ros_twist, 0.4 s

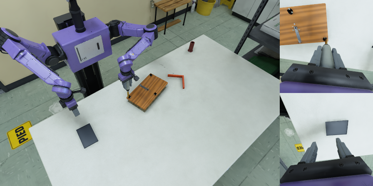R 441 -301 221, 0 0 -100, 100 0 0, 60. L 460 65 186, 2 0 -100, -2 -100 0, 32. Base. Camera 1097 -345 1088, -47 38 -79, 63 78 0

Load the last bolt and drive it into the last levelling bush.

right_twist: {linear: {x: 0.000, y: 0.000, z: 0.000}, angular: {x: 0.00, y: 0.00, z: 0.00}}
right_gripper: {position: 0.060}
left_twist: {linear: {x: 0.000, y: 0.000, z: -0.010}, angular: {x: 0.00, y: 0.00, z: 0.00}}
left_gripper: {position: 0.000}
cmd_vel: {linear: {x: 0.000, y: 0.000}, angular: {z: 0.000}}
